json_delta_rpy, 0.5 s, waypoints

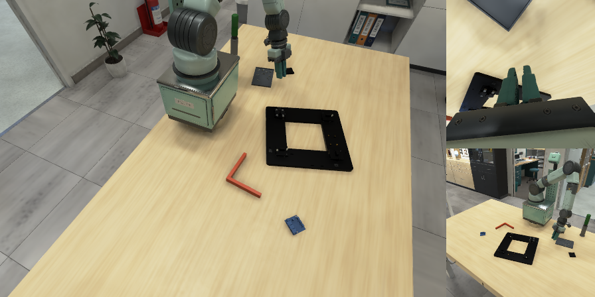R 238 290 90, 29 -14 -94, 46 89 1, 12. Camera 394 -654 743, -26 55 -79, 91 42 -1

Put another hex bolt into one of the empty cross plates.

{"arm": {"position": {"x": -70.4, "y": 63.4, "z": -37.8}, "rotation": {"roll": -7.7, "pitch": -13.4, "yaw": -9.6}}}
